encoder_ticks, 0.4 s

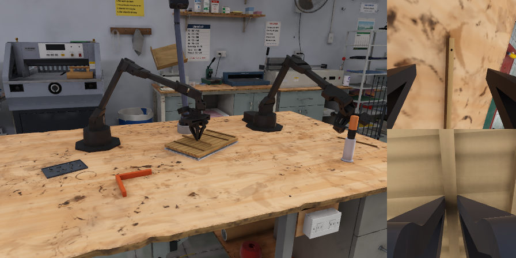R joints 66 30 81 0 70 37, 254 -30 808, 0 -1 -100, 49 -87 1, 8. L joints -16 25 94 -37 81 20, 408 693 833, -39 50 -77, -26 74 62, 59. Camera 1417 -471 1230, -90 33 -29, 34 94 1
2801,2391,2964,2047,2843,2468,8,1869,2333,3113,1631,2968,2274,59

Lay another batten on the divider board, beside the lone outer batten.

2801,2396,2964,2047,2835,2466,0,1869,2333,3112,1631,2968,2274,59
